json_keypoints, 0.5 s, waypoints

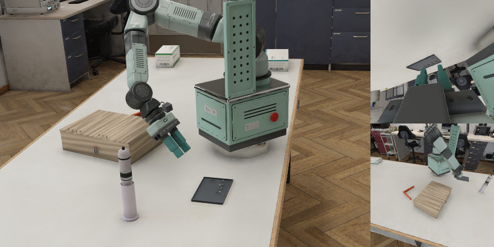R -67 281 90, -58 -33 -75, 40 -91 10, 28. Camera -1368 1002 772, 81 -46 -37, -51 -86 -5
{"arm": {"points": [2.4, 320.7, 179.7, -76.4, 302.5, 87.8, -57.0, 258.7, 92.5]}}

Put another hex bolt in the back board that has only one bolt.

{"arm": {"points": [-68.3, 311.4, 118.0, -159.0, 256.7, 56.8, -127.8, 220.3, 62.1]}}
